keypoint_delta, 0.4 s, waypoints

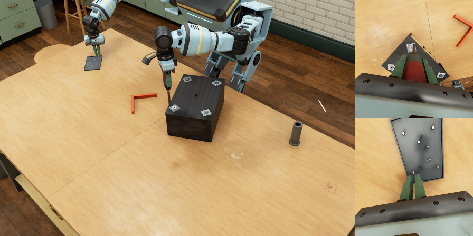R -553 1173 1925, 0 100 0, -100 0 -6, 7. L -95 922 1263, 1 100 0, -26 1 96, 36. Base. Camera 1210, -4 67 74, 100 6 0

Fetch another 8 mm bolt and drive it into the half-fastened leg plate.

R499517501504501501495501501 L499505501510500466491500533
